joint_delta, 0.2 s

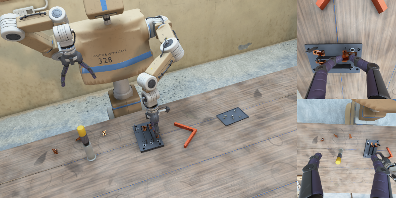R joints 145 32 -97 122 -84 50 90, 273 -215 387, 0 0 -100, 0 100 0, 126, tips 0 -74 146, 0 74 147. L joints 92 -2 -115 68 -67 10 -17, 426 82 68, 0 -1 -100, 100 1 0, 15, tips 0 15 146, 0 -16 147. Torso joints 498. Base. Camera 1373 -121 1025, -78 16 -61, 29 95 -12

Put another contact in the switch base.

L498499499496501501498485t500497499i500504499
